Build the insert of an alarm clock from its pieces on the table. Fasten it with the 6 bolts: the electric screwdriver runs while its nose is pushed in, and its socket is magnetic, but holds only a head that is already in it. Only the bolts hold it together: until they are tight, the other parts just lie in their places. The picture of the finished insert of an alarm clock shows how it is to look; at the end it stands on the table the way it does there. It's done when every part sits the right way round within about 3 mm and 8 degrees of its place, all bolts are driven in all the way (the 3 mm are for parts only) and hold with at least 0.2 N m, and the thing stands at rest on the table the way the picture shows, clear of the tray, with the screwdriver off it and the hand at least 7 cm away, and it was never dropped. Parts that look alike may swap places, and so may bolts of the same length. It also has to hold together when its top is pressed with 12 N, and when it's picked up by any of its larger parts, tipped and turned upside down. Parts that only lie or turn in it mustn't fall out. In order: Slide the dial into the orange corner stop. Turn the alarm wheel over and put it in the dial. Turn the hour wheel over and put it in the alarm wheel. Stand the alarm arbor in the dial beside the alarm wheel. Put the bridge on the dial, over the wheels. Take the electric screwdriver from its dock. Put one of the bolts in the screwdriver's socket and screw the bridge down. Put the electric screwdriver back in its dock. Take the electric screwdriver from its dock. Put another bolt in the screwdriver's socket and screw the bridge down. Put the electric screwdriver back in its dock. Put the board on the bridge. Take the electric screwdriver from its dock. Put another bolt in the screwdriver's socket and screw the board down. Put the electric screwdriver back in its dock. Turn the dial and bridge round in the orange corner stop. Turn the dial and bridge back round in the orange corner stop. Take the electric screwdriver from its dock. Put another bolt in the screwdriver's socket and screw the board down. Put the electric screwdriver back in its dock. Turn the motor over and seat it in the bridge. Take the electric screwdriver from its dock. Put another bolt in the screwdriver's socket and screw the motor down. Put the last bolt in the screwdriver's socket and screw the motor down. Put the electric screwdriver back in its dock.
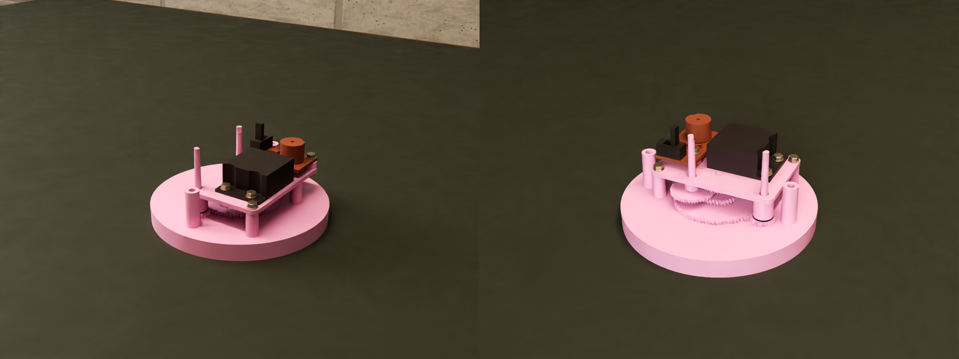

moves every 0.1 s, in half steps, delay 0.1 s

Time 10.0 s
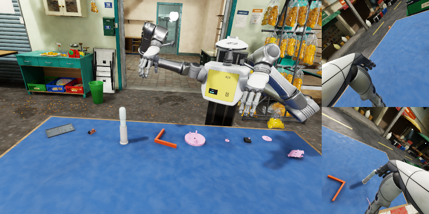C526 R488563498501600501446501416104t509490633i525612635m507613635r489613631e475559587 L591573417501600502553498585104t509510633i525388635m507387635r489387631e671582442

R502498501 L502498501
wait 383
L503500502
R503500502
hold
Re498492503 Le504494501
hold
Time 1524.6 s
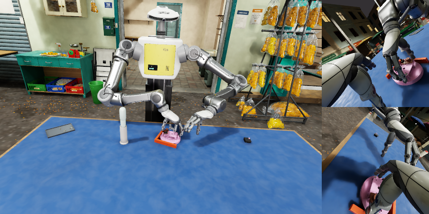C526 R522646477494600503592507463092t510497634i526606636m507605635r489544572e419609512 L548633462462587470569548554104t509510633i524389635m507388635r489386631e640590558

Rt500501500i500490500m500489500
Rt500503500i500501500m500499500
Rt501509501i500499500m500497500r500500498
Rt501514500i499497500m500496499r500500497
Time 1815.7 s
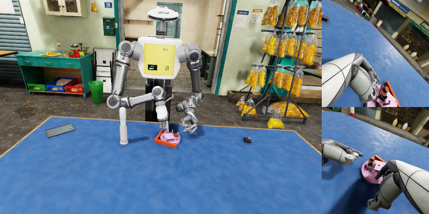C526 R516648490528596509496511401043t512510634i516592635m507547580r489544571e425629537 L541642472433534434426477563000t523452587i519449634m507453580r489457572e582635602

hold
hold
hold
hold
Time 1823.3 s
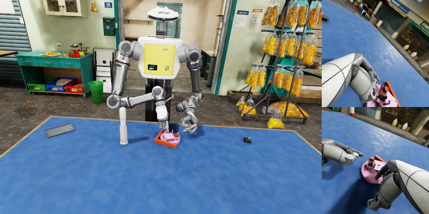C526 R516648490528596509496511401043t512510634i516592635m507547580r489544571e425629537 L541642472433534434426477563000t523452587i519449634m507453580r489457572e582635602

hold
hold
Ri499504500
hold
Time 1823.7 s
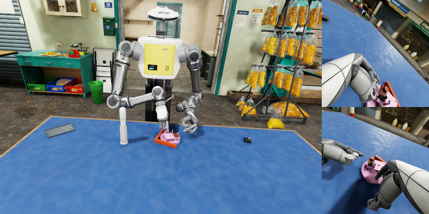C526 R516648490528596509496511401043t512510634i516592635m507547580r489544571e425629537 L541642472433534434426477563000t523452587i519449634m507453580r489457572e582635602

hold
hold
hold
hold
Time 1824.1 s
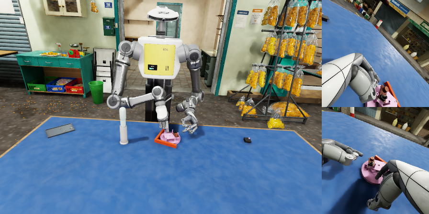C526 R516648490528596509496511401043t512510634i516592635m507547580r489544571e425629537 L541642472433534434426477563000t523452587i519449634m507453580r489457572e582635602

hold
hold
hold
hold
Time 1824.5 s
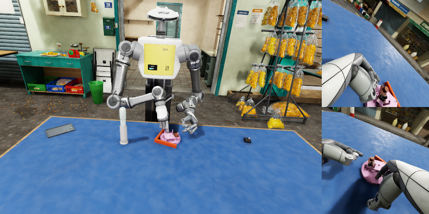C526 R516648490528596509496511401043t512510634i516592635m507547580r489544571e425629537 L541642472433534434426477563000t523452587i519449634m507453580r489457572e582635602

hold
hold
hold
hold
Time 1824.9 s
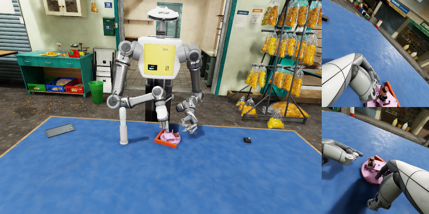C526 R516648490528596509496511401043t512510634i516592635m507547580r489544571e425629537 L541642472433534434426477563000t523452587i519449634m507453580r489457572e582635602

hold
Ri498503501
hold
hold
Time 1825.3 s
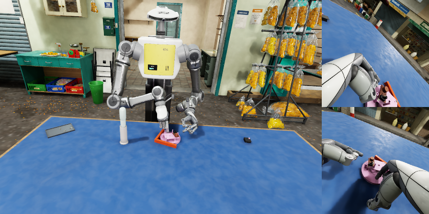C526 R516648490528596509496511401043t512510634i516592635m507547580r489544571e425629537 L541642472433534434426477563000t523452587i519449634m507453580r489457572e582635602

hold
hold
Ri499504500
hold
